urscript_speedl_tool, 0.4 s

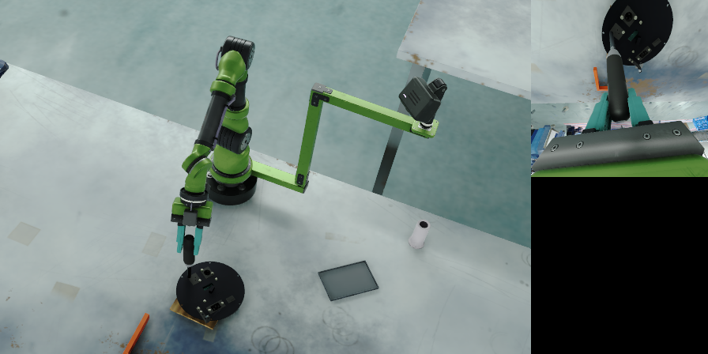R -70 1413 994, -6 87 -49, 100 1 -9, 31. Camera 2383, 6 75 66, 100 -9 0

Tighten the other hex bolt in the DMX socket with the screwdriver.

speedl(in_tool([0.010, 0.002, 0.010, 0.00, 0.00, 0.00]), a=5)
rq_move(254)
